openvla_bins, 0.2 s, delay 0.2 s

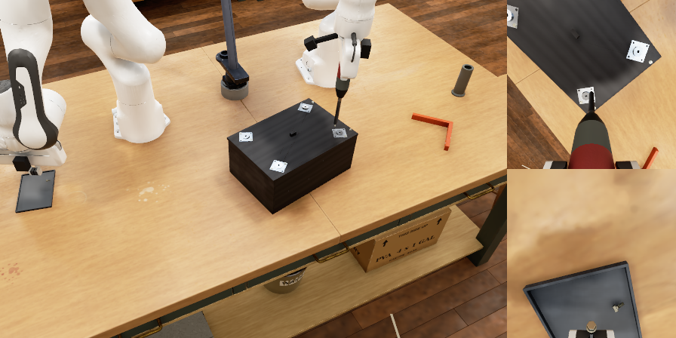R -632 5 1333, -1 74 67, 100 3 -3, 2. L 231 -255 1176, -3 70 71, 9 -70 70, 36. Camera 998, 0 -70 -71

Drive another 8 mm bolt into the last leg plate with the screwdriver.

128 128 128 128 128 128 10 128 130 130 128 128 128 1
